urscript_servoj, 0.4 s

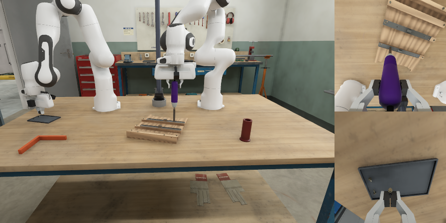R joints -57 14 -3 158 13 9 -49, 234 -693 805, 2 2 -100, 40 92 3, 2. L joints 12 -13 30 150 11 42 33, 375 81 981, -1 -1 -100, 0 -100 1, 33. Camera 1343 5 1186, -94 4 -33, 4 100 0
servoj([-1.0031, 0.2419, -0.0448, 2.7533, 0.2285, 0.1629, -0.8621]) # right
rq_move(250) # right
servoj([0.2145, -0.2354, 0.5209, 2.6191, 0.1903, 0.7353, 0.5814]) # left
rq_move(149) # left

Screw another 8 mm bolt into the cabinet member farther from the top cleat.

servoj([-0.8519, 0.1079, -0.0091, 2.7725, 0.2941, 0.3965, -0.5689]) # right
rq_move(255) # right
servoj([0.2141, -0.2280, 0.5238, 2.6288, 0.1896, 0.7121, 0.5835]) # left
rq_move(255) # left
